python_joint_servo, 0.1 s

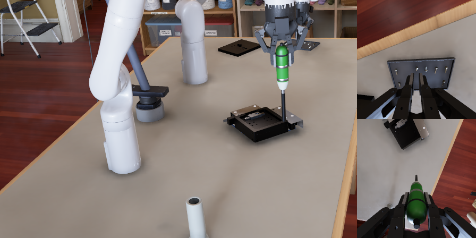R joints -3 24 -20 73 8 84 89, 529 -250 332, 0 0 -100, 96 26 0, 31. L joints -39 55 29 74 -27 65 3, 396 768 45, -4 -12 -99, 94 -35 0, 10. Camera 810 -1582 851, -36 82 -44, 93 35 -12
right.servo_j([-0.046, 0.424, -0.345, 1.269, 0.141, 1.469, 1.553])
right.gripper.move(0.031)
left.servo_j([-0.686, 0.963, 0.502, 1.298, -0.480, 1.127, 0.048])
left.gripper.move(0.010)

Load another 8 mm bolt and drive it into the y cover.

right.servo_j([-0.046, 0.424, -0.345, 1.267, 0.141, 1.472, 1.553])
right.gripper.move(0.000)
left.servo_j([-0.686, 0.967, 0.499, 1.305, -0.483, 1.115, 0.050])
